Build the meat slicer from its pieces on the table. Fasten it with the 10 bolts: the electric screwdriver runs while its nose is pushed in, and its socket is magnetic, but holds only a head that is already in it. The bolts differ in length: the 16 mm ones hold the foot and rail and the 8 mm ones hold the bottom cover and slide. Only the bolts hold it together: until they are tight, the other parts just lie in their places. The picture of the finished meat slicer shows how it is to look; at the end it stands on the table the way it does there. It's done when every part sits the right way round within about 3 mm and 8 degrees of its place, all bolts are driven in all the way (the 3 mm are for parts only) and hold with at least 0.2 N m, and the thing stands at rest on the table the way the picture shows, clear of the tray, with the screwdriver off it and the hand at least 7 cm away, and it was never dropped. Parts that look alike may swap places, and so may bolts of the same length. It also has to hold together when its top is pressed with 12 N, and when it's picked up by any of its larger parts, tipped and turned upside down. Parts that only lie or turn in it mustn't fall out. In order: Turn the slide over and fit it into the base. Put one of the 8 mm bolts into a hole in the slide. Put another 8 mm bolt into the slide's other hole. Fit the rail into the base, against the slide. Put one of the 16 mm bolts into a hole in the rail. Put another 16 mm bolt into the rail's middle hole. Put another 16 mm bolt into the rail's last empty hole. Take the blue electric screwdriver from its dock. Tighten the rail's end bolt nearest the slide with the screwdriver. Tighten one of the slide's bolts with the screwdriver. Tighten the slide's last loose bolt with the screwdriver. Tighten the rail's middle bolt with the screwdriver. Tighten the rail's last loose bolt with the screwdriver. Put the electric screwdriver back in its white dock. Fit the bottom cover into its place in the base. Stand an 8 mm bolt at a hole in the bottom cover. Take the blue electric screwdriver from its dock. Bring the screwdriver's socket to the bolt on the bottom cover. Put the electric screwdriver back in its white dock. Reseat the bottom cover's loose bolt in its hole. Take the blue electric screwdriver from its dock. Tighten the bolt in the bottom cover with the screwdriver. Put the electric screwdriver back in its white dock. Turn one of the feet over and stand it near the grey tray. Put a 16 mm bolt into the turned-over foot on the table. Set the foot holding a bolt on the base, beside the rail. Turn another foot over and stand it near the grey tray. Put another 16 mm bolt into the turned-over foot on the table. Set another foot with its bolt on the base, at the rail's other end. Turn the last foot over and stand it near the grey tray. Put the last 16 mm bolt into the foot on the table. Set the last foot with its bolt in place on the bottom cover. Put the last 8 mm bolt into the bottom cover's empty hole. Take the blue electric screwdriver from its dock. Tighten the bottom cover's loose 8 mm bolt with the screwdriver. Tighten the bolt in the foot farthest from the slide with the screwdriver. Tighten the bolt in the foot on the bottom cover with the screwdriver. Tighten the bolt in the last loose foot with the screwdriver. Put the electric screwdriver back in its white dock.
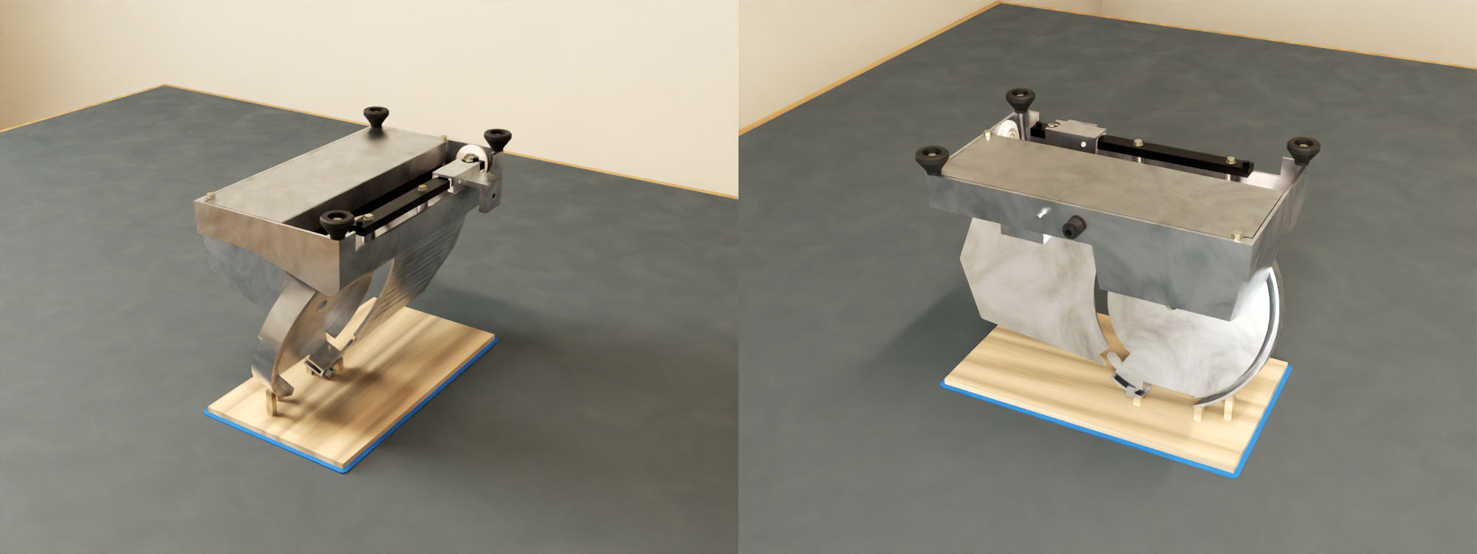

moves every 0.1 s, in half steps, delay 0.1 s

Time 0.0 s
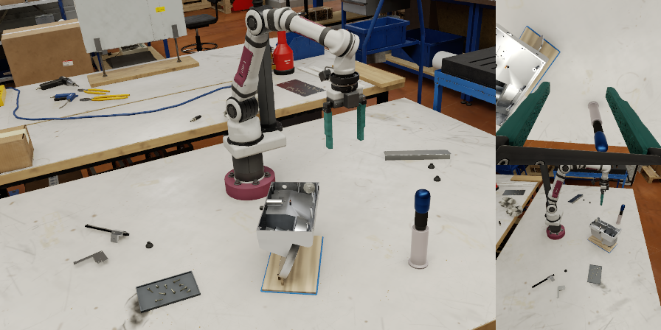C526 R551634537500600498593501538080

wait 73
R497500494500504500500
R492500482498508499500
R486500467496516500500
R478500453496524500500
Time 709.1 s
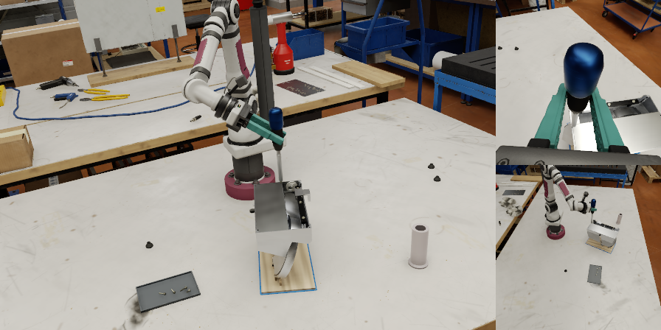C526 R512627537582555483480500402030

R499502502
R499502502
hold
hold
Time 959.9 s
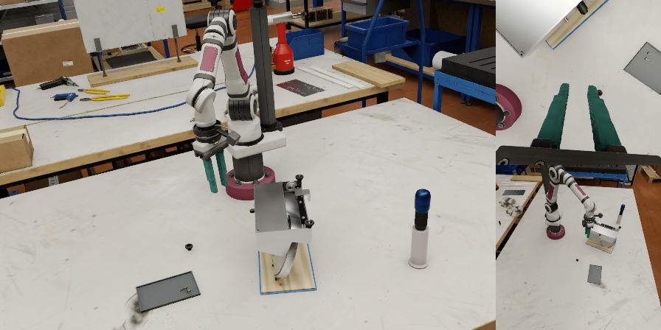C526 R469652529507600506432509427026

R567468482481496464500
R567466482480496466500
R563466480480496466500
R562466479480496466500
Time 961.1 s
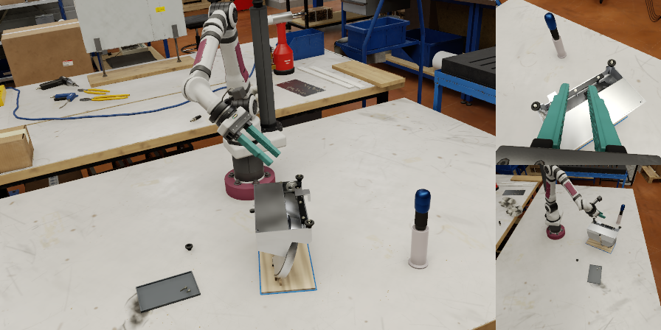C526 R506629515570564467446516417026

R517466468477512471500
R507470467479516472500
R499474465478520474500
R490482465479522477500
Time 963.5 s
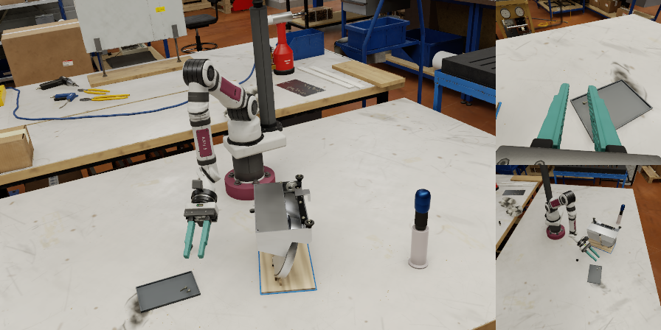C526 R447686495482545413402502521026

R478562502509510505500
R489544496
R495528493
R498514495
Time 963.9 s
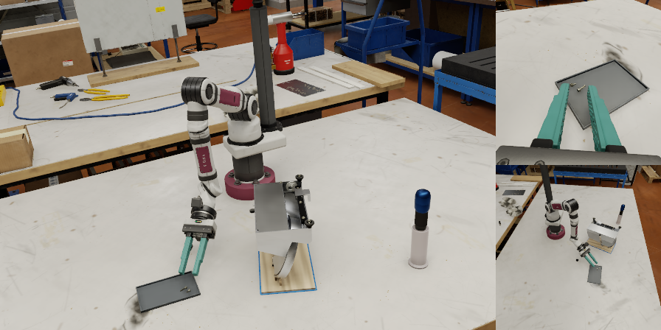C526 R444696495478548415403499525026

hold
hold
hold
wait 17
R499502497502500501492
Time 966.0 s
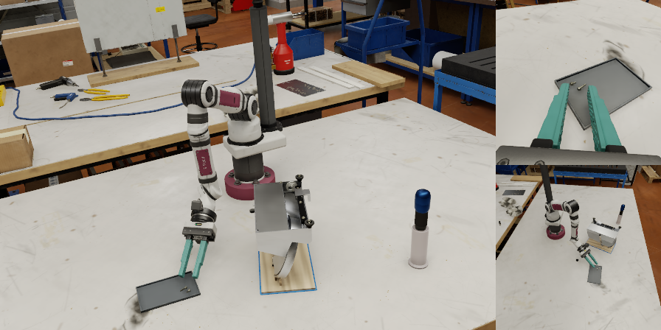C526 R444697495478548415403499525026

R497504494
R495504488500500500500
R493506487
R494506485
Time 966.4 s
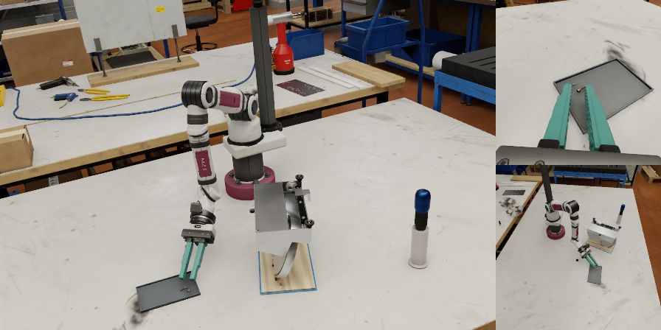C526 R443698492478549415403499525018

R493508487
R495510488
R497512494500498500500
R499510497
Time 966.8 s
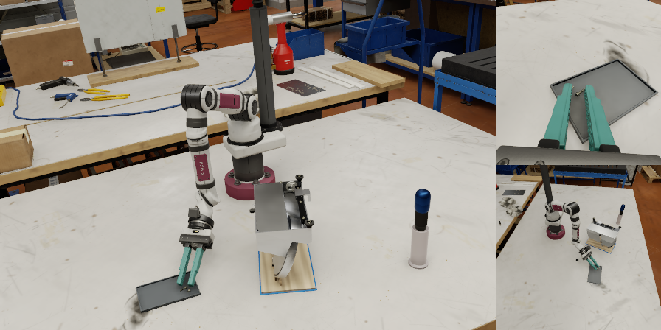C526 R442700490478548415403499525018

R500506500
R501504498
hold
hold
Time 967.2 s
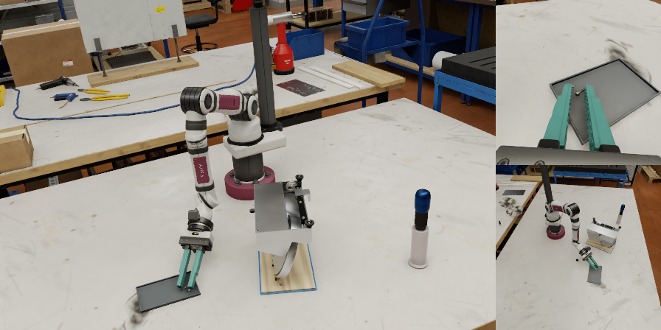C526 R442701490478548415403499524018

R502502501500500500482
hold
hold
hold
hold
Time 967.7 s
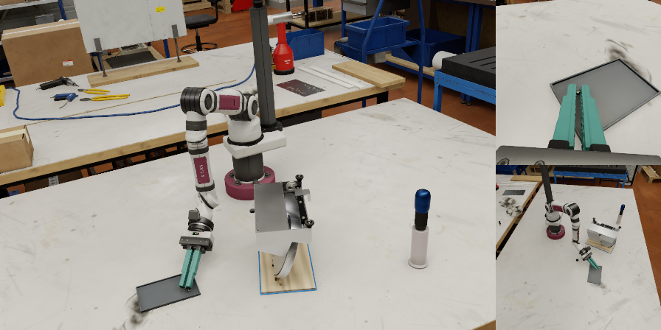C526 R442701490478548415403499524006

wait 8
R500498500
R500490500
R499478497
R498468492497496501500
R496458482491492500500
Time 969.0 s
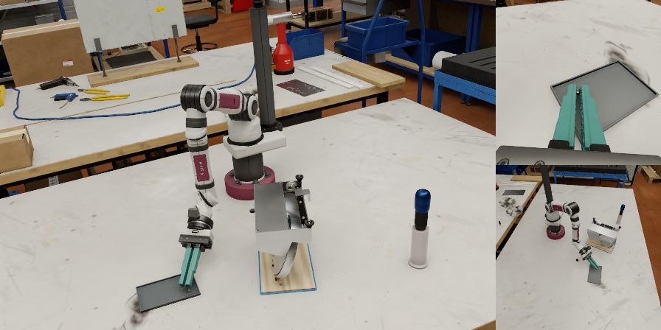C526 R442699490478548415403499524006

R495456472487486499500
R494456462482478499500
R492458461478474499500
R489460466477472501500
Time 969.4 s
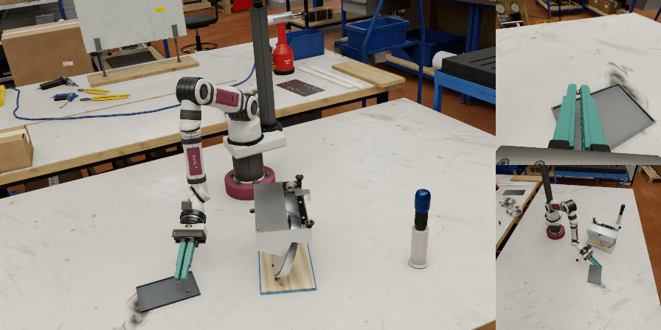C526 R441690484487541410401501514006

R489462474478470502500
R491464484480468503500
R489468494483468502500
R488474505485466503500
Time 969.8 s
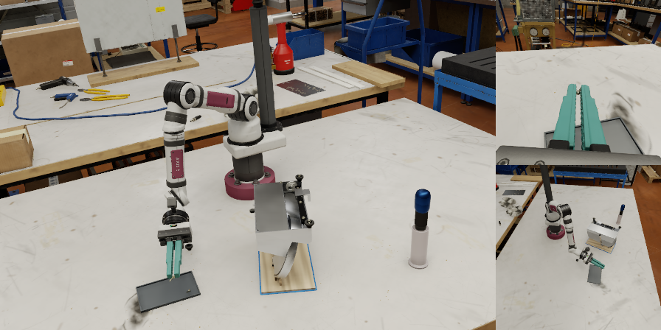C526 R439680478510525404401500489006

R487480516488466505500
R485488528493466505500
R482496540496464507500
R478504552500464509500
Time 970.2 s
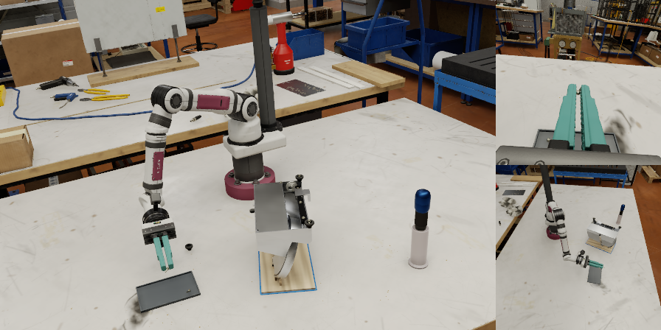C526 R436677481531518407405496468006

R475512562504466509500
R475520571509466509500
R472528580513468509500
R468532587517470511500
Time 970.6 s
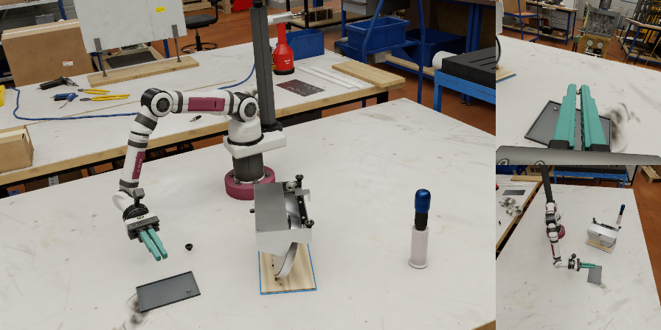C526 R431679494552523418417491445006

R467534589519472511500
R464536590519476511500
R464538585520480509500
R470540575518482508500
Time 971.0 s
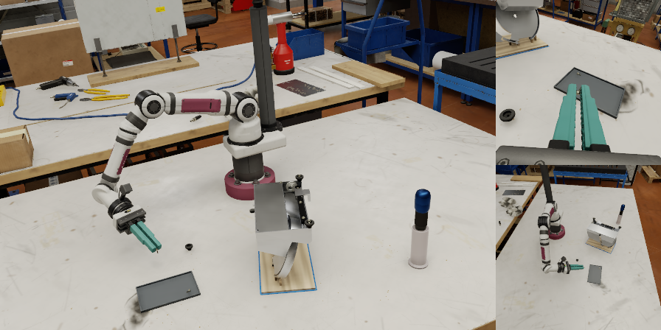C526 R422687516566539435432494427006

R478542556517486507500
R484544537511492504500
R491542520505496503500
R497534505
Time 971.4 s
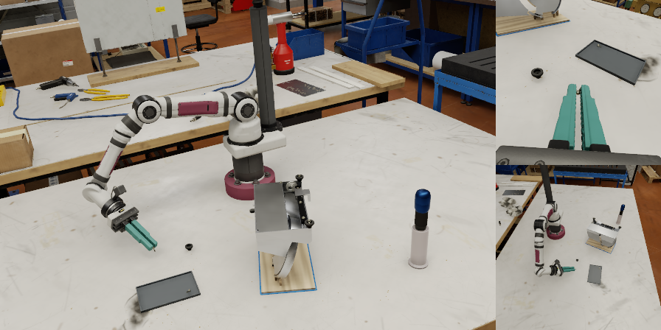C526 R417695527569547445438499421006

R498526499
R501518498
R501510498
hold
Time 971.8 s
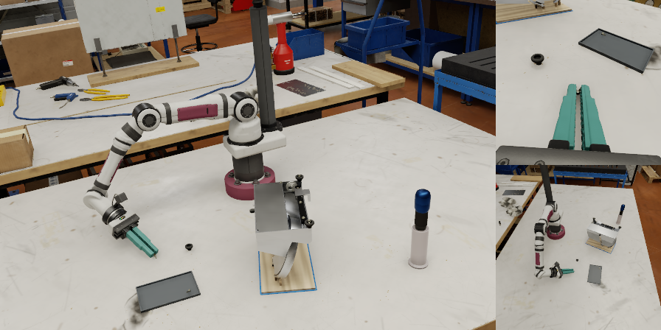C526 R417701528569547446439499421006

R500502500
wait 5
R500502500500500500520
hold
hold
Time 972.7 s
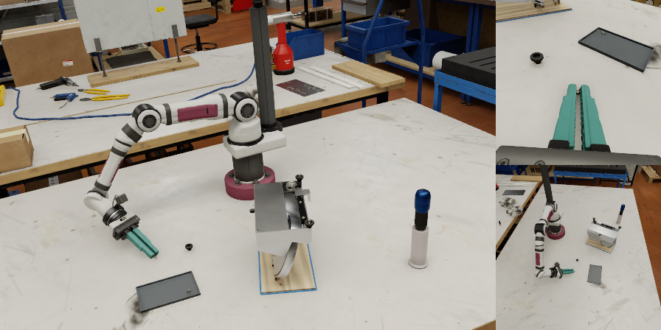C526 R417702528569547445439499421007

hold
hold
hold
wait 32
R501498503
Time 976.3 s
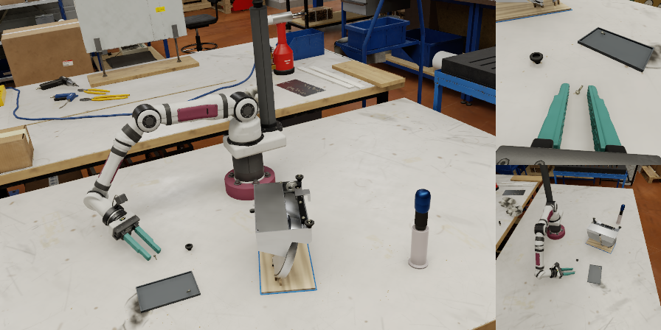C526 R417702528569547445438499421025

R498492504
R496484503500502500500
R494476503500504500500
R493470505500510500500
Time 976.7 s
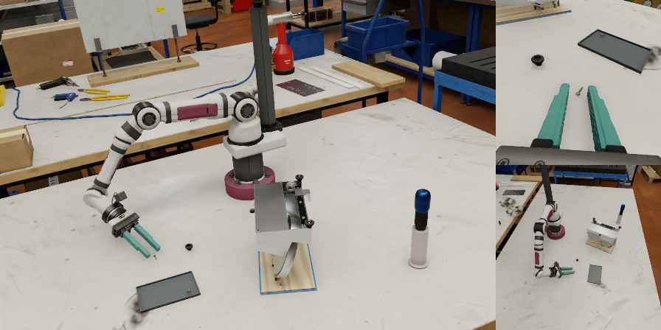C526 R416699528568547444437499422026

R491470509500516500500
R490472510499524502500
R491476511499528502500
R493482512500530500500
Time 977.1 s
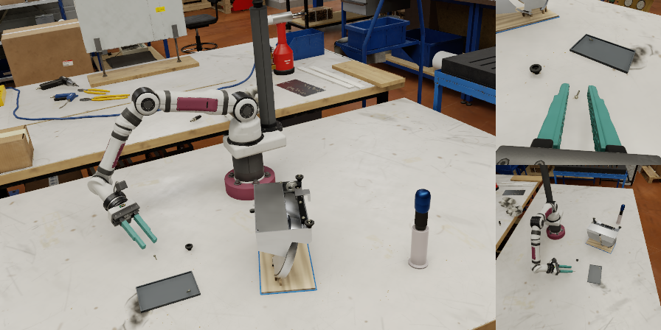C526 R414693530557548433425498434026

R495488513503530499500
R499500511503524499500
R503514506504518500500
R504522500503512499500
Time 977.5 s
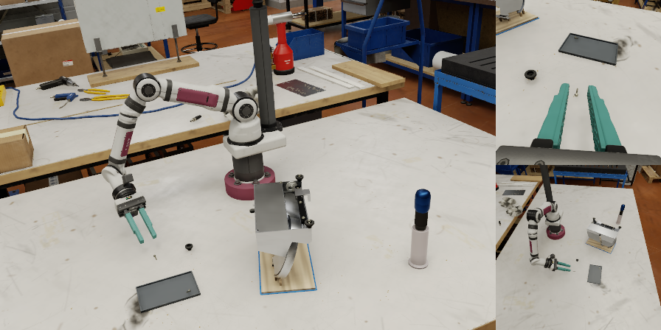C526 R414693532544549425414499449026

R505524496503506499500
R506522494
R506516494
R502508496
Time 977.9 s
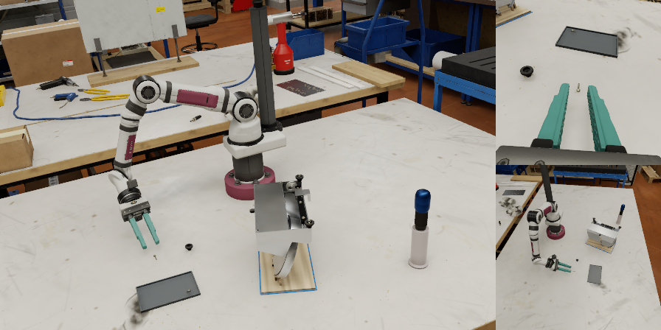C526 R415697531542550424412500452026

hold
hold
R500500500
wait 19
R501500498
R503502495500502500487
R504504493
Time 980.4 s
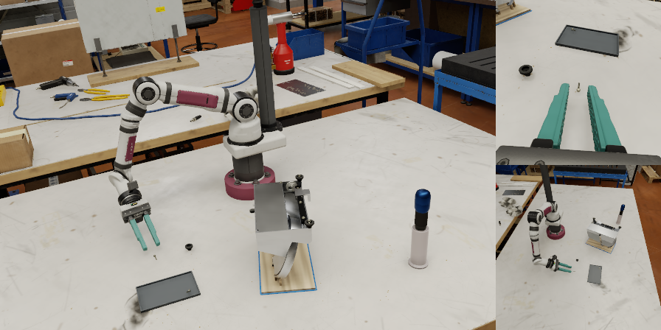C526 R415697531542550424413500452026

R503506490498502499500
R505508487498504499500
R507510488
R506512489500502500500
